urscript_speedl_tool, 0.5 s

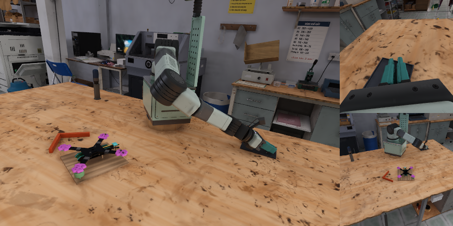R 475 434 747, 90 44 -2, -3 0 -100, 10. Camera 1220, 3 37 93, 100 -7 0

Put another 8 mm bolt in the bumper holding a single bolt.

speedl(in_tool([-0.010, 0.001, 0.005, 0.00, 0.00, 0.00]), a=5)
rq_move(228)
